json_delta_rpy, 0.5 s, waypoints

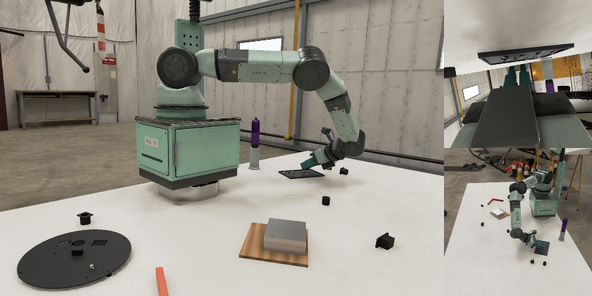R 108 474 797, -84 7 -53, -9 -100 0, 11. Camera 806 -572 1091, -74 65 -19, 66 75 2

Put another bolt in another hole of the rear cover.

{"arm": {"position": {"x": 1.0, "y": 1.3, "z": -15.7}, "rotation": {"roll": 0.0, "pitch": 0.0, "yaw": 0.5}}}
